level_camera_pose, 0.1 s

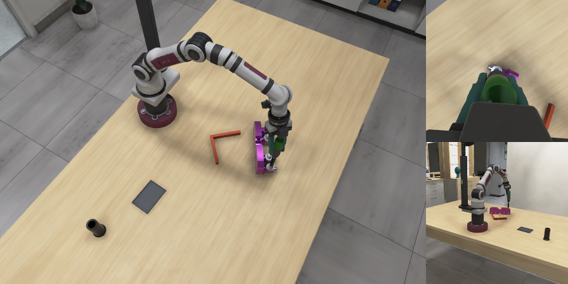R 226 981 530, 10 96 -24, -94 2 -33, 32. Camera 1158, 0 87 50, 100 0 0
R556745383510596476406502467032

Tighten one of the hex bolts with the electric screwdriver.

R556746382509596475406500467000
